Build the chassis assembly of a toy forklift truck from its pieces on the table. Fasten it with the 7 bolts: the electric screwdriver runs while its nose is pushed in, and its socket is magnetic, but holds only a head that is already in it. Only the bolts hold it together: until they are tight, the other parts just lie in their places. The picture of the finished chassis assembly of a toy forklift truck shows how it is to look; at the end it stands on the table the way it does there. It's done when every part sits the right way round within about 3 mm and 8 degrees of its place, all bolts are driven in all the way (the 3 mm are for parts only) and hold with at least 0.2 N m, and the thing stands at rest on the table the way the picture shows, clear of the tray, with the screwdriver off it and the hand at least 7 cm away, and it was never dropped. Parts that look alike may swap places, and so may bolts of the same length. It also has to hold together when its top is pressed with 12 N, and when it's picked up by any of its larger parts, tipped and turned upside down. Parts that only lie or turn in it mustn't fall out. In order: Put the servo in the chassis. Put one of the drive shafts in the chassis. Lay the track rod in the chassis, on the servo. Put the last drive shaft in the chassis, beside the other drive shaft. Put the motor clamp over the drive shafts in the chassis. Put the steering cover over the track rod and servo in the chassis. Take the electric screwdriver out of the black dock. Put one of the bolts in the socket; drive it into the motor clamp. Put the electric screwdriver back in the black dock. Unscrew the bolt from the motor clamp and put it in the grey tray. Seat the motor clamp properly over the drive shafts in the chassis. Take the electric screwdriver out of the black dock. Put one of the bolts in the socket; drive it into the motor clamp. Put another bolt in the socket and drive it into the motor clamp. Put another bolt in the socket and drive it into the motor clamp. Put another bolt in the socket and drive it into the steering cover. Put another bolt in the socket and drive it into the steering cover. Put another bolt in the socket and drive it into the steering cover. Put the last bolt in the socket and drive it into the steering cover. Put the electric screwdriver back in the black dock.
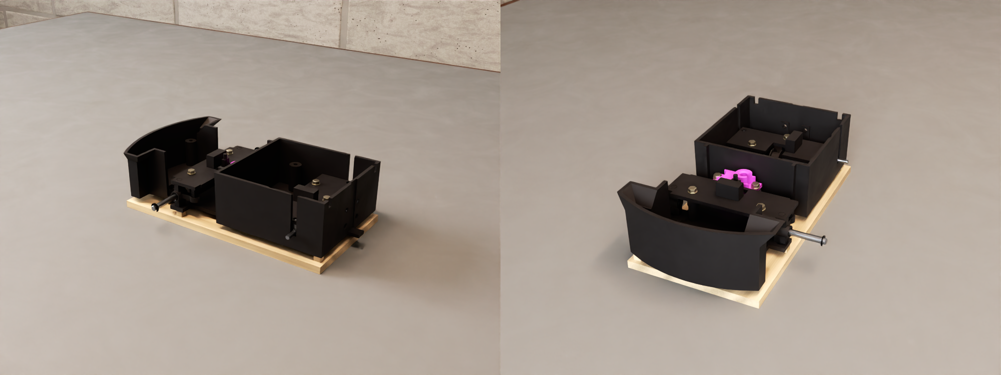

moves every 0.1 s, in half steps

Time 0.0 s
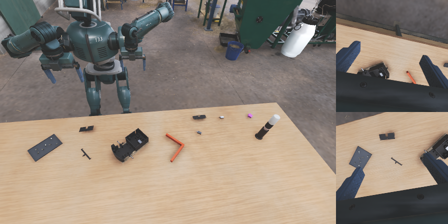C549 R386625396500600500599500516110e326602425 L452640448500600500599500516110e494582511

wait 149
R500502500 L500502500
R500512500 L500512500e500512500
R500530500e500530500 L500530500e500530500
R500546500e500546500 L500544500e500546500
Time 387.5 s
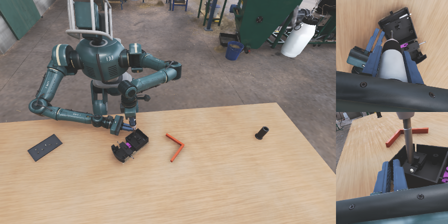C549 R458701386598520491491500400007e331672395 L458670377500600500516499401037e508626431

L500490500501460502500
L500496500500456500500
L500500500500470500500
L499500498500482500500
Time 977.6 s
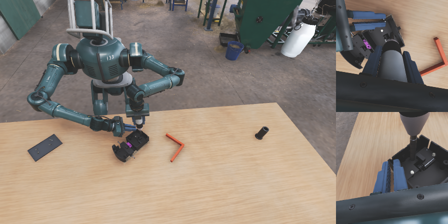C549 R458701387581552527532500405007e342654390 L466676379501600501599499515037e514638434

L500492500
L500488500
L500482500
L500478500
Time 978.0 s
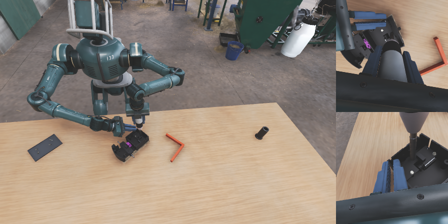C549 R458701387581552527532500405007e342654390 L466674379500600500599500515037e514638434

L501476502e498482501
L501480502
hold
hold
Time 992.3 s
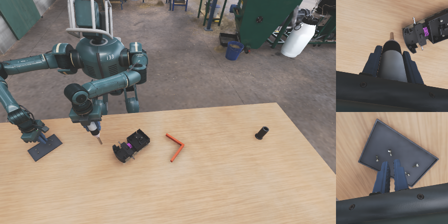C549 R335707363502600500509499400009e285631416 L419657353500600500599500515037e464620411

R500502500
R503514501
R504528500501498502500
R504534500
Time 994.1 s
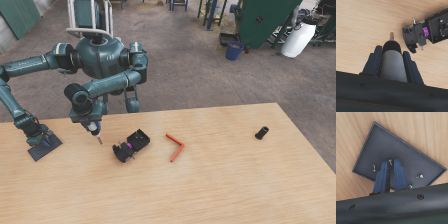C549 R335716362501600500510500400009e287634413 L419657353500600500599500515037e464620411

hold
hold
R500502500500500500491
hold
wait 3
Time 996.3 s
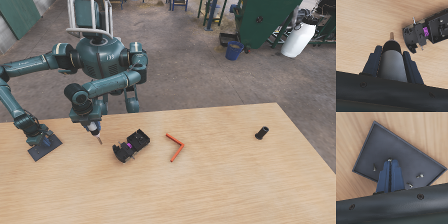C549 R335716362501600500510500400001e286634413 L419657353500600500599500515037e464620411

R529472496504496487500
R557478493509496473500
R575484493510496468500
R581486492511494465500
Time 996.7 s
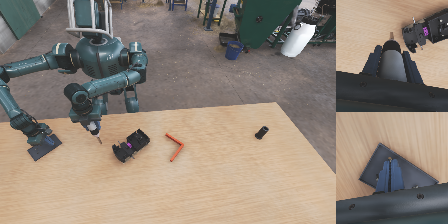C549 R344711361514599505512503401001e288634411 L419657353500600500599500515037e464620411

R581486492510494463500e523512479
R580486490509494461500 Le501500502
R580484490510494463500
R580484493508494464500
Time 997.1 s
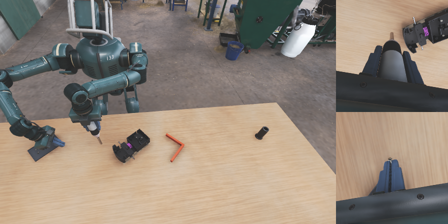C549 R363707359543589514519507402001e294637406 L419657353500600500599500515037e464619411

R580488494508496462500
R579486491508496462500
R578484489508496464500
R578484489508496464500
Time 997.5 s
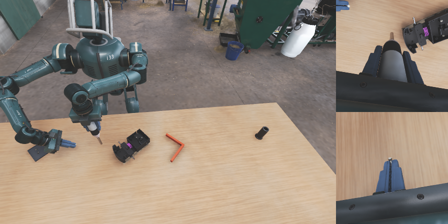C549 R381704357564573521524507403001e300645402 L419657353500600500599500515037e464620411

R579484491508496462500
R580482493508496462500
R577480492508498462500
R576480490508498462500
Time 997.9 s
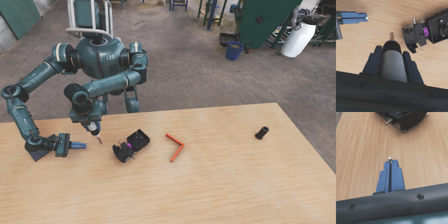C549 R396701355580554527529505404001e309654398 L419657353500600500599500515037e464620411

R573482489508498462500
R573482489506498463500
R562484490504500469500
R549488495503500476500
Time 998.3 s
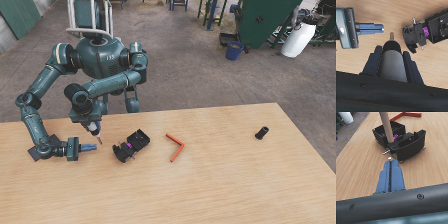C549 R413697352591527530531501405001e321664396 L419657353500600500599500515037e464620411

R530492498503500485500
hold
R502500499499500498500
hold
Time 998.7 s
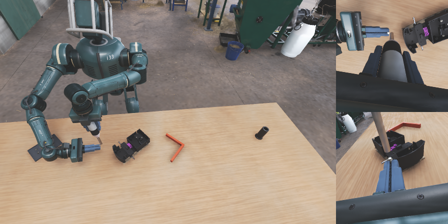C549 R417696352593520531531500405001e325667395 L419657353500600500599500515037e464620411

hold
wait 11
L495500498
L487504493
L486506494
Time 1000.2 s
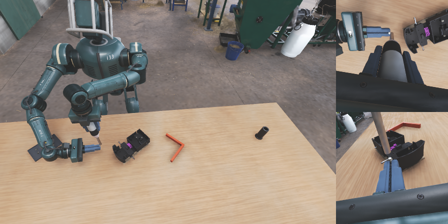C549 R417696352593520531531500405001e325667395 L418658353500600500599500515037e462620411

L492508497
R501498502 L499508498
L499506498
L499504498500470500500
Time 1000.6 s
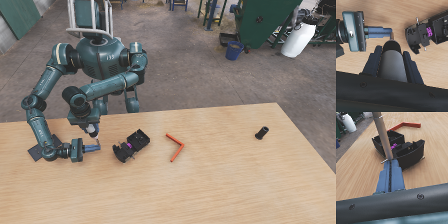C549 R417696352593521531531500405001e325667395 L417660352500600500599500515037e461621410

L497504499500428500500
R500496500 L497502499498404501500
L497500499498398501500
L499500498500398500500
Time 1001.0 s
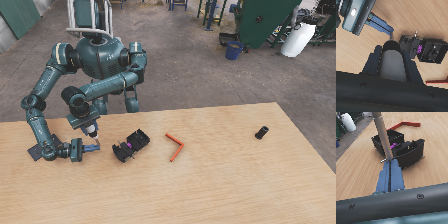C549 R417696352593521531531500405001e325667395 L416660352500600500571500571037e461621410

L499502498500398500500
L499502498500398500500
L499500498499400498500
L499502498499438498500
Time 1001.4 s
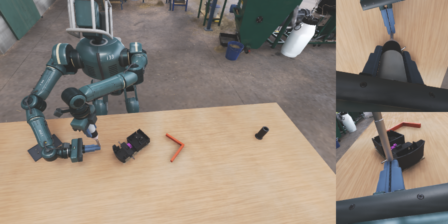C549 R417696352593521531531500405001e325667395 L416660351500600501512499599037e460620411

L500502500498492501500
L502502499498514501500
L502502499500506500500
L500500500499498498500
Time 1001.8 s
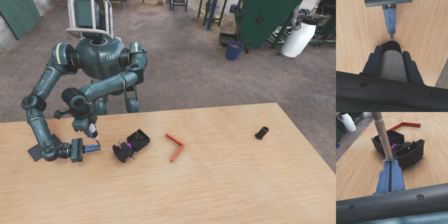C549 R417696352593521530531500405001e325667395 L416660351500600501500499600037e460620411

L500498500
hold
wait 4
L500498500
L500496500
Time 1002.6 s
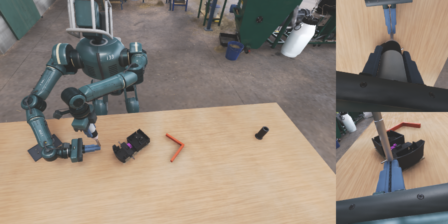C549 R417696352593520531531500405001e325667395 L416660351500600501499499600037e460620411

L500492500
hold
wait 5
L502496499
R500502500500500500514 L502498499
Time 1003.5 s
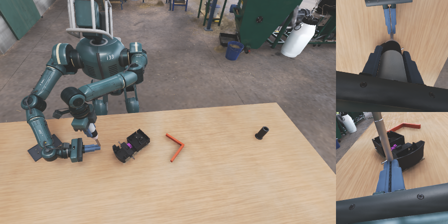C549 R417695352593520531531500405001e325667395 L416660351500600501499499600037e460620411

R500502500500500500507
hold
L499498503500500500500
L501498502
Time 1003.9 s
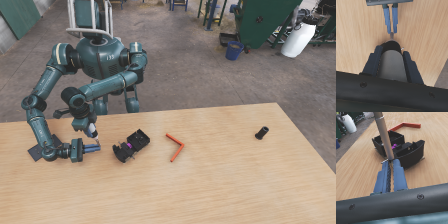C549 R417696352593520531531500405007e325667395 L416660351500600500499500600037e460620411

L503488501
R501500502 L503476501500504500500
R510502506 L507474505500516500500
R522506511 L518484509500528500500
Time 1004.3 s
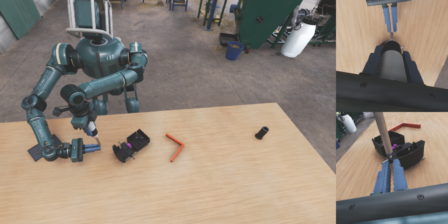C549 R418696352593520531531500405007e325667395 L417656352500600500504500600037e460618411

R542510521e513502495 L525494509500536500500
R558514529 L524496508500538500500
R558514529501500502500 L522496509500536500500
R547512525 L523496510500536500500
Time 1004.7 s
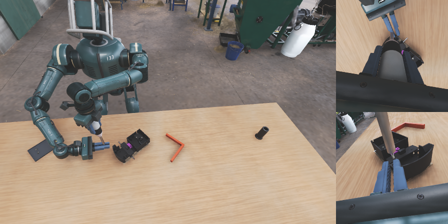C549 R428699357593520531532500405007e329668395 L423656353500600500531500595037e467619412

R529512517 L524500512500538500500e531496507
R513514507 L525500509502538499500
R503510501 L525496509502536499500
L523496510501536502500
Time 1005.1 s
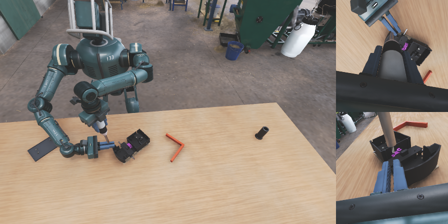C549 R432701359593520531532500405007e331670395 L428656355500600500556499583037e473618413

L523498510500538500500
L524498508500538500500
L524496508500536500500
L525496509500536500500
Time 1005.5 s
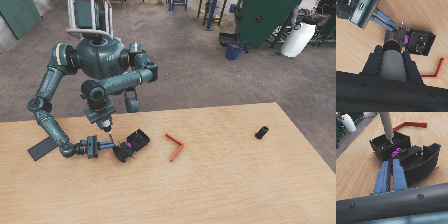C549 R433701359593520531531500405007e331670395 L433656357500600500577500564037e479619415

L525498509500538500500
L524500508500536500500
L524498508500536500500
L522498509500538500500
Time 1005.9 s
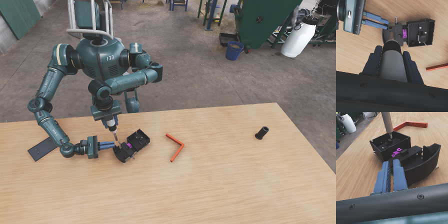C549 R433701359593520531531500405007e331670395 L438656359500600500592500540037e484620416

L524502508500536500500
L522508509502534499500
L516522505500524500500
L506538503500512500500
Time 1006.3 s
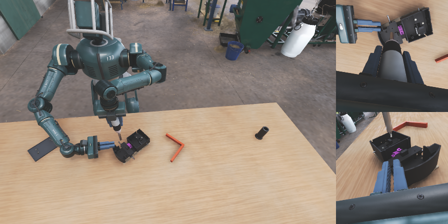C549 R433701359593520531531500405007e331670395 L443658361500600500599500517037e489622418

L501546502
L500548500
L500542500
L498534501
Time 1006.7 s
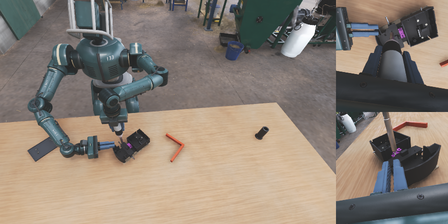C549 R433701359593520531531500405007e331670395 L443669361500600500599500516037e491627418

L498518501
hold
L500498500
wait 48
L500500500
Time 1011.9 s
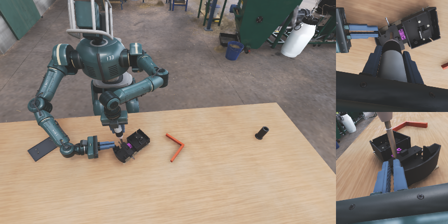C549 R433701359593520531531500405007e331670395 L443672361500600500599500516037e491629418

L500502500
L502504499
L502506499
L500506500
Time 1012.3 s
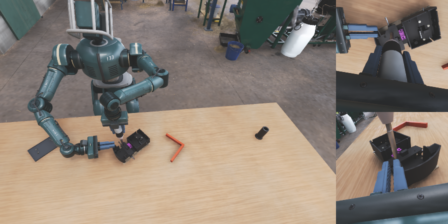C549 R433701359593520531531500405007e331670395 L443673361500600500599500516037e491629418

L500506500
hold
hold
hold
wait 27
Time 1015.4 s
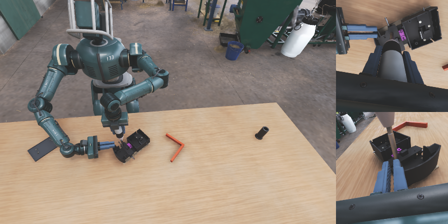C549 R433701359593520531531500405007e331670395 L443674361500600500599500516037e492630418

L500502500
L500506500
L500510500
hold
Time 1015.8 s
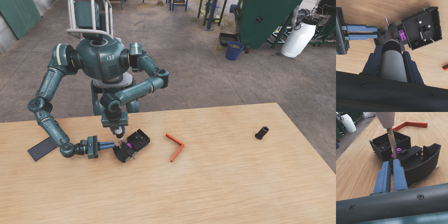C549 R433701360593520531531500405007e331670395 L443674361500600500599500516037e492630417

hold
L502508499
hold
hold
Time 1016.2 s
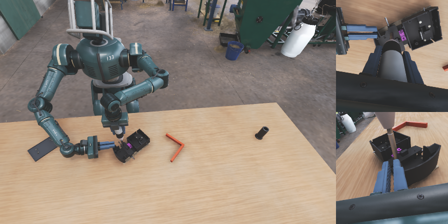C549 R433701360593520531531500405007e331670395 L443674361500600500599500516037e492630417

L500508500
hold
hold
hold
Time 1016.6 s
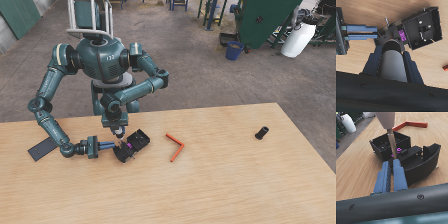C549 R433701360593520531531500405007e331670395 L443675361500600500599500516037e492630417

L500508500
hold
L502510499
hold
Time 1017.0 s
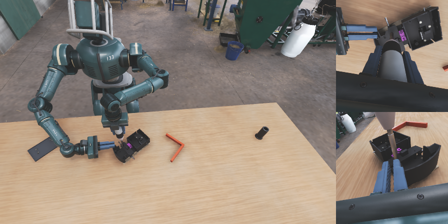C549 R433701360593520531531500405007e331670395 L443675361500600500599500516037e492630417

hold
hold
hold
hold
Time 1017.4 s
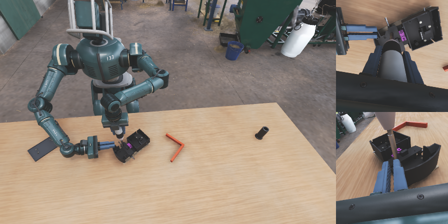C549 R433701360593520531531500405007e331670395 L443675361500600500599500516037e492631417

hold
hold
Le501522497
hold
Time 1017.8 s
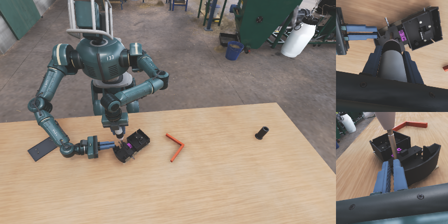C549 R433701359593520531531500405007e331670395 L443675361500600500599500516037e492632417

hold
hold
L500508500
hold
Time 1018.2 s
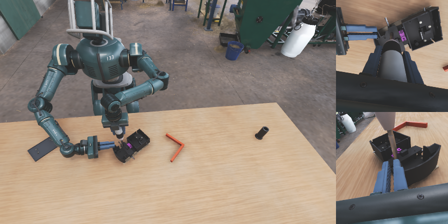C549 R433701360593520531531500405007e331670395 L443675361500600500599500516037e492633417

hold
hold
L500508500
hold
